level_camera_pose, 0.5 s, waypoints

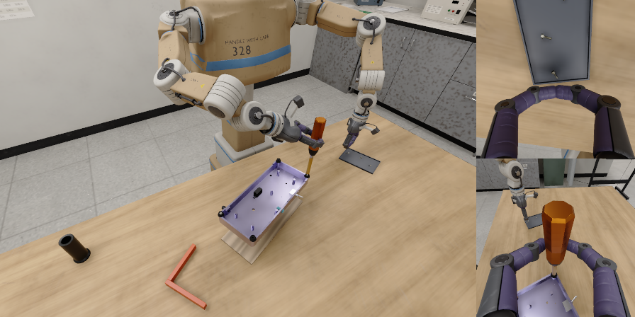R 212 411 535, 83 48 29, 33 0 -94, 22, tips 0 -19 145, 0 19 146. L 479 677 807, 0 100 0, -72 0 -70, 0, tips 0 5 130, 0 -4 130. Base. Camera 717, -1 68 74, 100 2 0
R553603384583548529533500406022t500500500i500500500 L620669452500600500428500430000t500500500i500500500 B500500500

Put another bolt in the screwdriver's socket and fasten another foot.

R553603384583548529533500406007t500527487i500461478 Lt500497498i500503498
